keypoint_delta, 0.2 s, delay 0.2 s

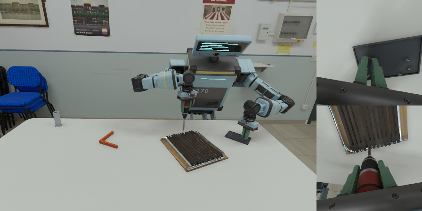R 183 459 1054, 0 100 0, -91 0 -41, 37. L 570 621 1004, 0 100 0, -49 0 87, 9. Base. Camera 654, 1 38 92, 100 -2 0

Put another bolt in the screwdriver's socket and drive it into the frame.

R500499500491500496509500504 L502496492523500507478500493 B500500500
